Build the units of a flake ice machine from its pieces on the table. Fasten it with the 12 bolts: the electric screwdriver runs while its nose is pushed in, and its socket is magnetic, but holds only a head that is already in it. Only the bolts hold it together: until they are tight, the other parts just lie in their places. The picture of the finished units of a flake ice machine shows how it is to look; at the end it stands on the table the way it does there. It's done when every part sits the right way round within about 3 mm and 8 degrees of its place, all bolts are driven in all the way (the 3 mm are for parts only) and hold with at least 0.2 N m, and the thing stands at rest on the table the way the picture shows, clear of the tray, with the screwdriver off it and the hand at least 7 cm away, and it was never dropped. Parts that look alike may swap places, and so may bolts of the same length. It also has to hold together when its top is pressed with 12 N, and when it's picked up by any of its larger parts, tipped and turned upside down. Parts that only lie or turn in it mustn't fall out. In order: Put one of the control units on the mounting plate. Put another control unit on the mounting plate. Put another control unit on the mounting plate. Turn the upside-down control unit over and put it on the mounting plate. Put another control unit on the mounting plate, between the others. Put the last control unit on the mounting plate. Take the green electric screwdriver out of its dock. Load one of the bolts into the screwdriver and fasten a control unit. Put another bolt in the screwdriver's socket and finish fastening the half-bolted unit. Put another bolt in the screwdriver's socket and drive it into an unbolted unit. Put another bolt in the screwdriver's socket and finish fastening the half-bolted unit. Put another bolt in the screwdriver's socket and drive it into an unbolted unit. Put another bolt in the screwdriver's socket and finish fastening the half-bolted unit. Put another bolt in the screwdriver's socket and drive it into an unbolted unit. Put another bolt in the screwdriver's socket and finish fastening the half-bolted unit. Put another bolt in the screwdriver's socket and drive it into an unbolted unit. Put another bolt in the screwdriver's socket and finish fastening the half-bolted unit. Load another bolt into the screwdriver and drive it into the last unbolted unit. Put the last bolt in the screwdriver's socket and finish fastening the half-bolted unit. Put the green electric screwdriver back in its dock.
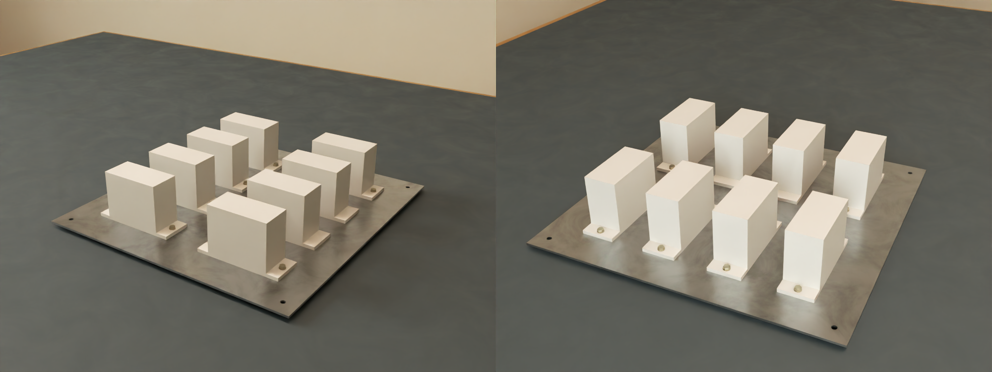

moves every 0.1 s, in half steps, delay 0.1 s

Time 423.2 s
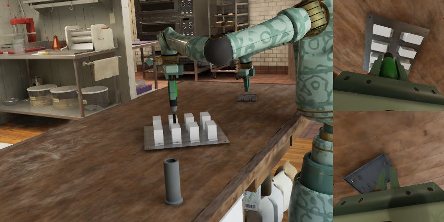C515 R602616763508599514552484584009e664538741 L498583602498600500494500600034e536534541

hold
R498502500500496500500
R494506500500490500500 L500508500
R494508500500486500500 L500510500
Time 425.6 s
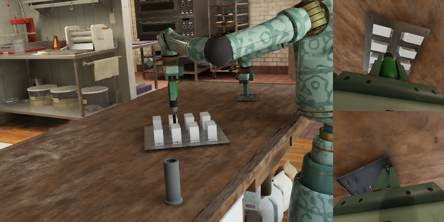C515 R600622763506599515540484590009e662541740 L498583602498600500494500600034e536534541

R500500500500500500503
R500500500500500500503 L502508500
R500500500500500500495
hold
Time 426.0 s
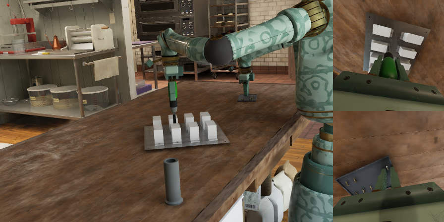C515 R600622763506599515540484590008e662541740 L498584602498600500494500600034e536534541

R500500500 L500508498
R498500500
R496500500
R494500500 L502508500
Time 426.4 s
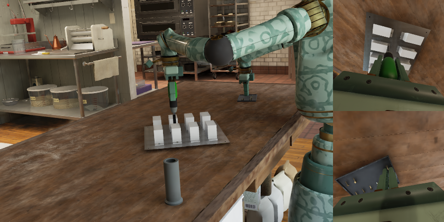C515 R600622763506599515540484590005e662542740 L498584602499600500493500600034e536534541

R494502500496500502500 L502510500
R494502500492500504500
R496502500488500505500
R498504498486500507500
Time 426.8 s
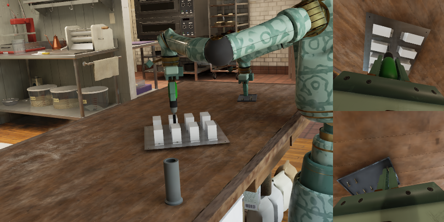C515 R599622763505599512540487591004e662542740 L498584602498600500494500600034e536535541

R498504498484500507500
R500504498488500505500
R500502498496500502495
hold
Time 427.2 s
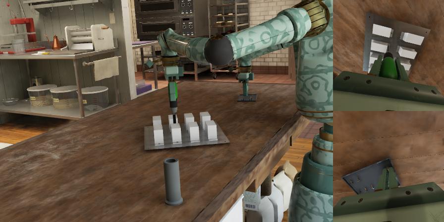C515 R599622763500600502541498591004e662542740 L498584602498600500494500600034e536535541

R500502500
hold
hold
hold
hold
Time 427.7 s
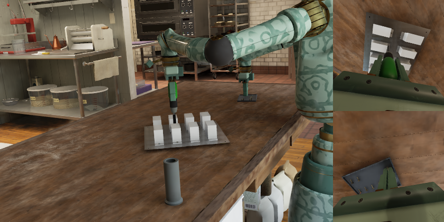C515 R599622763500600502541498591002e662542740 L498584602498600500494500600034e536535541

hold
hold
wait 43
R498498496500500502500 L502500500
R491484484502498504500 L502478504
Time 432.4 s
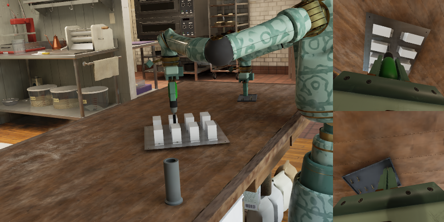C515 R599622763500600502541498591002e662542740 L498584602498600500494500600034e536535541

R483472469504498510500 L507452514
R471466445509498520500 L514424537
R460470426511496529500 L521416559500494498500
R454478414512496533500 L530426575496480496500
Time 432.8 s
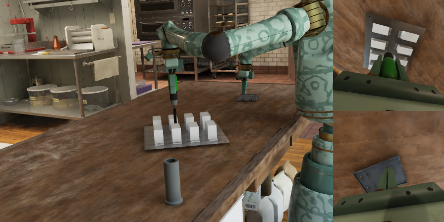C515 R595618756492599506540497592002e667540741 L499575606499600500494499600034e534530543

R450484408512496533500 L536440584494470496500
R449484404514496533500 L544452592492466496500
R451484404514494533500 L549458594494466496500
R452486408512494533500 L551462596494466496500
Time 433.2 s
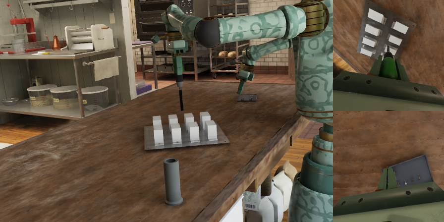C515 R584614737468594516538497593002e671542740 L507562623502600496475504597034e531520559

R452488412512496535500 L552470594494466494500
R454486412512496535500 L555478596496466494500
R456484410512496535500 L555484596496466494500
R452486410514496535500 L555488596496466494500
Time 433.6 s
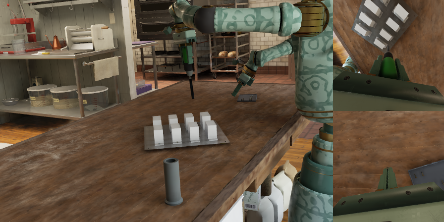C515 R574611718446581522535498594002e668550737 L518556644507599492452510587034e532511579

R450490410514496535500 L557494595498466494500
R452492410512496533500 L559502595498466492500
R456490412512494533500 L558510589498468492500
R454486414512494535500 L554516580500470494500
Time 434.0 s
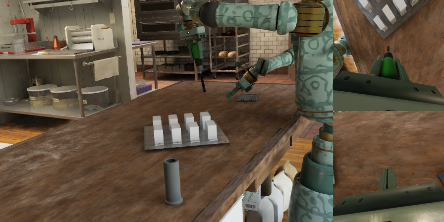C515 R563609699427563527533498594002e661563728 L530555664515599491432516572034e540507599

R454486422512496533500e463544448 L545520560500478496500
R457488432509496530500 L528524537500488498500
R463492446507498524500 L513524517
R470496465505498514500 L504514506
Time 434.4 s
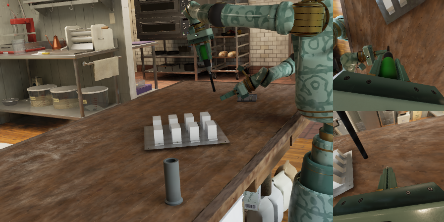C515 R553606683413541528530499595002e654573717 L539559678519598493422520559034e548509612

R479498481502498506500
R490498492
hold
hold
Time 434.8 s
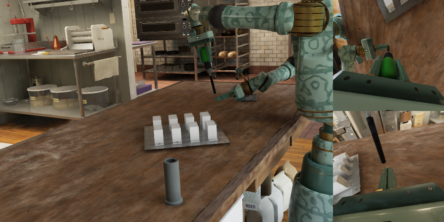C515 R548605677411535528529499596002e650576713 L539561679519598493422519559034e548511612

hold
hold
R500498498e486488509
Re465466524
Re449448532
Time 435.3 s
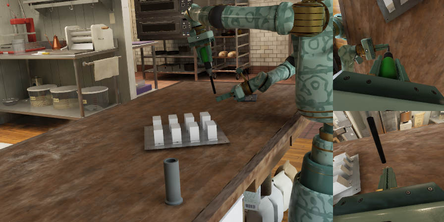C515 R548605677410535528529499596002e647573715 L539561679519598493422519559034e548511612

Re443442531
Re441438523
Re439436515
Re438434509
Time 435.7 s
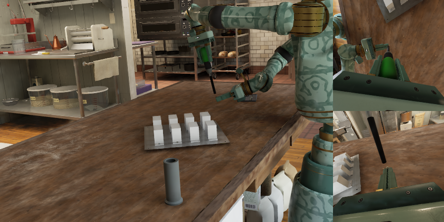C515 R548605677410535528529499596002e638563719 L539561679519598493422519559034e548511612

Re438434501
R500500500e438432493
Re435432483
Re443438479
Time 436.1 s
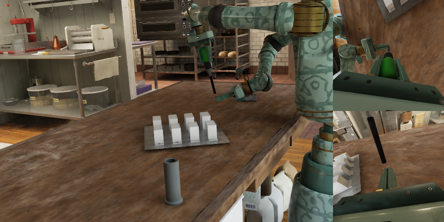C515 R548605677410535527529499596002e625549720 L539561679519598493422519559034e548511612

hold
Re488488493
hold
L502496500
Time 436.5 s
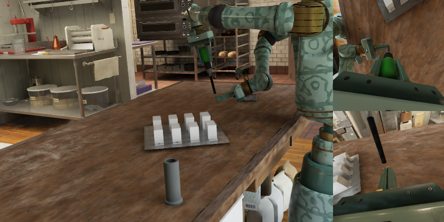C515 R547605677411535528529499596002e617541717 L539561679519598493422519559034e548511612

hold
R502498500
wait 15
L502500500
L502506504
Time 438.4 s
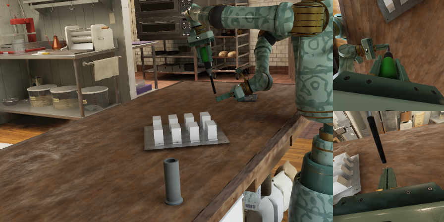C515 R548605677411535528529499596002e617540717 L539561679519598493422519559034e548511612

L502508504
L502508502
L504508502
L504506500
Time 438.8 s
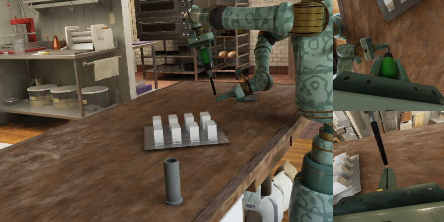C515 R548605677411535528529499596002e617540717 L540563680519598493422519559034e549512613

L504504500
L502502498
L502502498
hold
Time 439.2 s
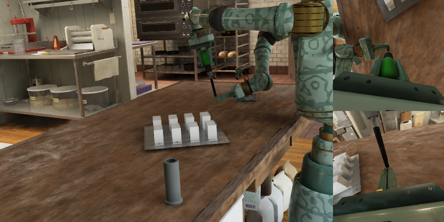C515 R548605677411535528529499596002e617540717 L540565680519598493422519559034e549513613

L502500498
L504502498
L504504498
L500496500
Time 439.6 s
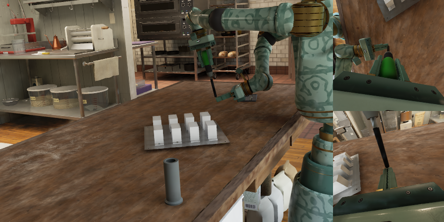C515 R548606677411536528529499596002e617541717 L540565680519598494422519559034e548513613

R500496500
hold
L502498498
hold
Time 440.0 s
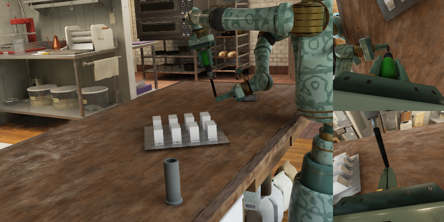C515 R548606677411535528529499596002e617541717 L540565680519598493422519559034e549513613

hold
L502500498
L502504498
L502508498
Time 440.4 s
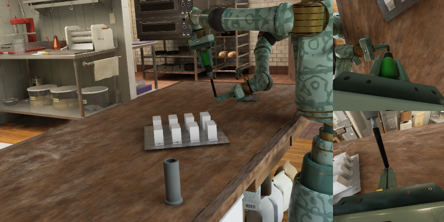C515 R548606677411535528529499596002e617541717 L540565679519598493422519559034e548513613

L502512500
L504510500
L504508500
hold
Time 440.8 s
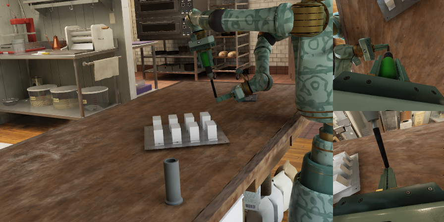C515 R548606677411536528529499596001e617541717 L540566680519598493422519559034e549514613

L502506500
L502502500
L502498500
L502494500500500500500
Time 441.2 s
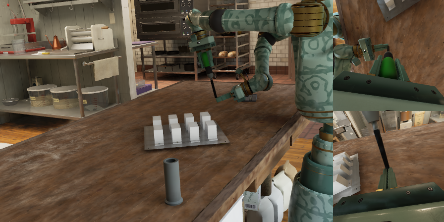C515 R548606677411536528529499596002e617541717 L540567680519598493422520559034e549514613

L502494500
L504494500
hold
hold
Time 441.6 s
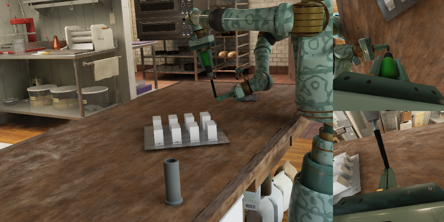C515 R548605677411535528529499596001e617540717 L540566680519598493422519559034e549514613

L502498500
hold
hold
hold
hold
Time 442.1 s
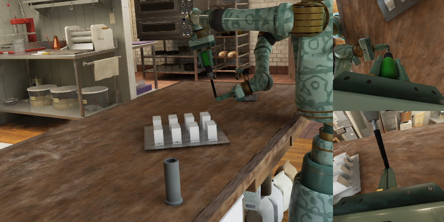C515 R548606677411535528529499596001e617541717 L540566680519598493422519559034e549514613

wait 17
R500500498500500500514
hold
hold
R502498500
hold
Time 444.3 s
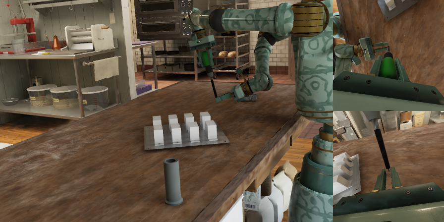C515 R548606677411535528529499596015e617541717 L540566680519598493422520559034e549514613

L500496500
L500494500
L500492500
R504498500 L500490498
R524490497e519510515 L496474500
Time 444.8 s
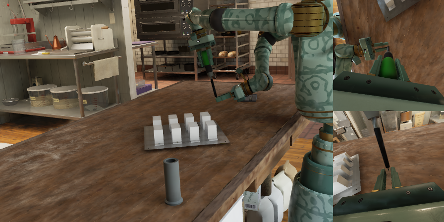C515 R548606677411535528529499596015e617541717 L540565680519598493422520559034e549513614

R542484498500502498500e535522524 L492454496
R549486512498512496500 L485436477500506502500
R543492528498524492500 L476428451502514504500
R534498536495532488500 L473436427502520504500
